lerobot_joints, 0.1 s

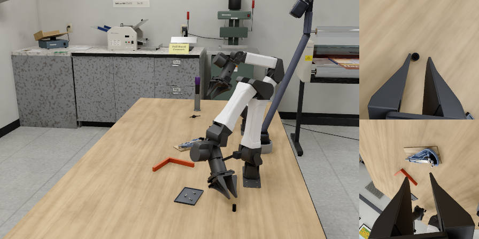R joints 21 -40 118 67 73 -96, 265 -211 214, 40 47 -78, -71 -38 -59, 30. L joints -44 -8 146 30 130 -109, 138 572 55, -32 58 -75, 87 50 1, 24. Camera 153 1757 693, 13 -95 -30, -99 -14 0
{"right_j1.pos": 21.0, "right_j2.pos": -40.0, "right_j3.pos": 118.1, "right_j4.pos": 67.2, "right_j5.pos": 72.6, "right_j6.pos": -95.9, "right_grip.pos": 39, "left_j1.pos": -44.0, "left_j2.pos": -8.1, "left_j3.pos": 145.6, "left_j4.pos": 29.8, "left_j5.pos": 129.8, "left_j6.pos": -108.7, "left_grip.pos": 32}

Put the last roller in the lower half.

{"right_j1.pos": 21.0, "right_j2.pos": -40.0, "right_j3.pos": 118.1, "right_j4.pos": 67.2, "right_j5.pos": 72.6, "right_j6.pos": -95.9, "right_grip.pos": 39, "left_j1.pos": -44.4, "left_j2.pos": -7.1, "left_j3.pos": 146.6, "left_j4.pos": 27.7, "left_j5.pos": 129.8, "left_j6.pos": -109.1, "left_grip.pos": 32}
